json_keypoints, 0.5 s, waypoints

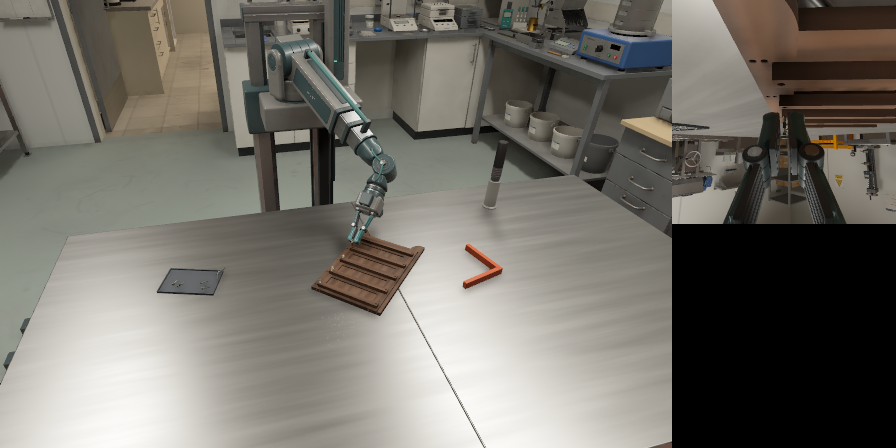R 618 62 45, 54 -54 -65, 69 72 -3, 6. Base. Camera 1616 -243 773, -81 20 -55, 24 97 0
{"arm": {"points": [553.0, 127.1, 122.4, 608.4, 52.7, 45.1, 626.6, 71.7, 44.3]}, "base": [0.0, 0.0, 0.000]}

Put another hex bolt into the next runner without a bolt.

{"arm": {"points": [552.2, 126.8, 114.2, 609.8, 54.8, 36.7, 623.6, 69.3, 36.1]}}
